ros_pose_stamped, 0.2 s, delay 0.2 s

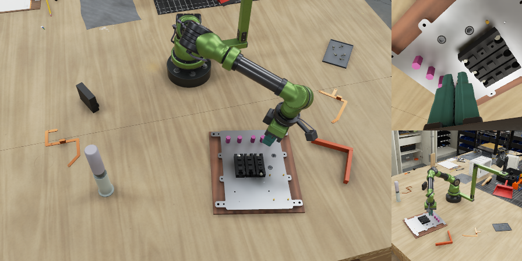R 452 140 110, -14 -15 -98, 74 -67 0, 6. Camera 1047 -240 1033, -59 15 -79, 24 97 0
pose: {position: {x: 0.4516, y: 0.1398, z: 0.1105}, orientation: {x: 0.909, y: 0.404, z: -0.097, w: 0.042}}
gripper: {position: 0.0060}

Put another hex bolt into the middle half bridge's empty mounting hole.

pose: {position: {x: 0.4893, y: 0.1034, z: 0.0973}, orientation: {x: 0.986, y: 0.108, z: -0.129, w: 0.014}}
gripper: {position: 0.0000}
